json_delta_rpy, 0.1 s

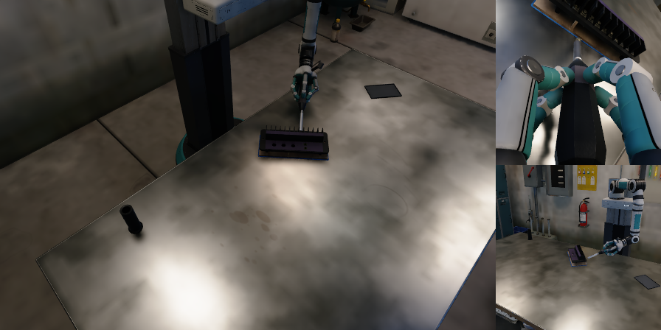R 484 76 71, 53 -76 -39, -85 -45 -28, 26, tips 0 -20 144, 21 -6 145, 12 17 145, -13 18 145, -21 -7 145. Base. Camera 1103 -917 973, -45 46 -76, 73 69 -1

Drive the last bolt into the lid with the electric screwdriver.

{"arm": {"position": {"x": 0.0, "y": -0.4, "z": 6.3}, "rotation": {"roll": 2.4, "pitch": 1.5, "yaw": 0.1}, "grip": 0.07}}
